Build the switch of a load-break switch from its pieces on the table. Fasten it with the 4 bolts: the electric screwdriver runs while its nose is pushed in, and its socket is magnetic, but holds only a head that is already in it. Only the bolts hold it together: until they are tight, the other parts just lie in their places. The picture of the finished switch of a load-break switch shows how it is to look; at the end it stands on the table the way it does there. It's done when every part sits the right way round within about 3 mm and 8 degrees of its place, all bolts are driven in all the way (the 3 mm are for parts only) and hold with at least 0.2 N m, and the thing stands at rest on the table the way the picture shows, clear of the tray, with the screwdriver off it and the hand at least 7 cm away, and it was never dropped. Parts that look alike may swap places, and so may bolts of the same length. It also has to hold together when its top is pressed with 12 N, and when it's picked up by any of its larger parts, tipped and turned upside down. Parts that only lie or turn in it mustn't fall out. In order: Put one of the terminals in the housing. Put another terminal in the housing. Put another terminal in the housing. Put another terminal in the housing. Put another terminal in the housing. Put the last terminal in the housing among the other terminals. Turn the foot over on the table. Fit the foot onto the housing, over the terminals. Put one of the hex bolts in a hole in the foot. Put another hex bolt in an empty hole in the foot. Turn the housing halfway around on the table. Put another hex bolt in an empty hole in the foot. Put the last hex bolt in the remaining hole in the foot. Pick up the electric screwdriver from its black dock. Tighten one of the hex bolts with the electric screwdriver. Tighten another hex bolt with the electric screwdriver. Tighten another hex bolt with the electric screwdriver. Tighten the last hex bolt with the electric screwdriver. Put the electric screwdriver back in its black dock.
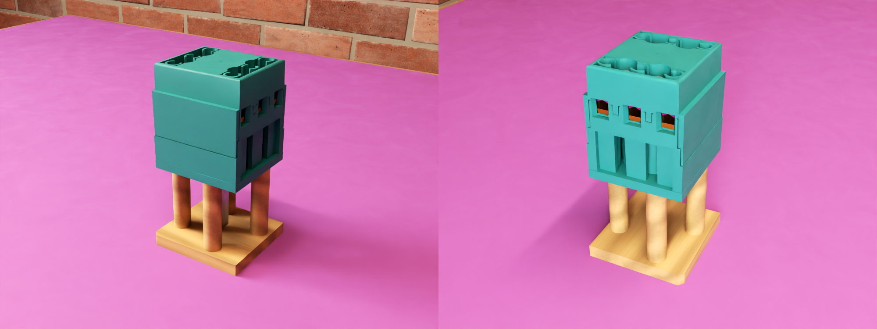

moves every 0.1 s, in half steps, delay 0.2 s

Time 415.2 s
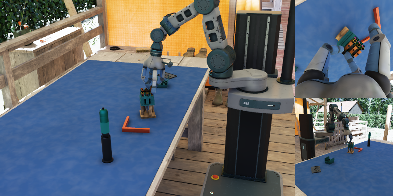C524 R501668675486598488402485492006t500487657i598500656m500513657r403500656e566563660

R496500499502500487500
hold
R499502497
hold
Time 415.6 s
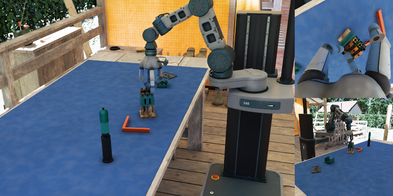C524 R500668676498599490400497492006t500487657i598500656m500513657r403500656e560566661

R499502497
R500502500499500504500
hold
R501502498499500504500m500488494
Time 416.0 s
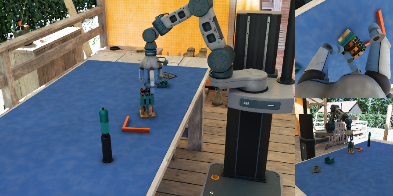C524 R500669675497599490400497492006t500487657i598500656m500512657r403500656e559566661

hold
hold
hold
hold
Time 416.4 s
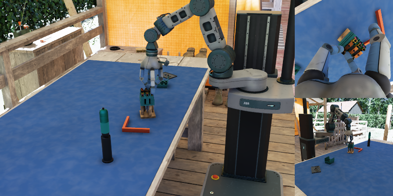C524 R501669675495599490401494492006t500487657i598500656m500512657r403500656e561565661

hold
hold
hold
hold
hold
hold
hold
Rm500489494
hold
Rt500509495
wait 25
Rm500490495
R498500499t500510495
R498494499
R499490497
R501486498
R500482500503500499500m500489494
R500478500507500497500m500488494
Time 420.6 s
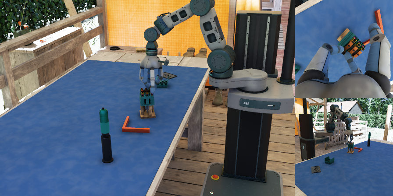C524 R500667675495599490401494492006t500487657i598500656m500513657r403500656e561565661

R499472497511498495500t500508496m500487493
R499468497514498493500
R498470499516498491500
R500482500
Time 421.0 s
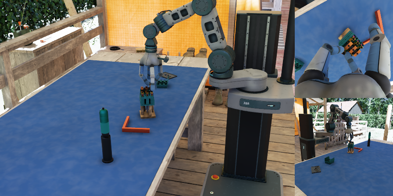C524 R500662675497600495401497491007t500488657i598500656m500514657r403500656e563564658

hold
hold
hold
R498500499
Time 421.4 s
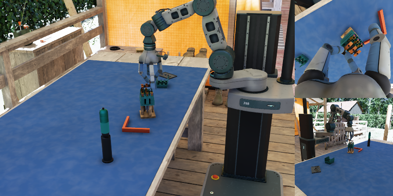C524 R500659675500600500401500490007t500488657i598500656m500514657r403500656e563564655

hold
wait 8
Rm500486492
hold
hold
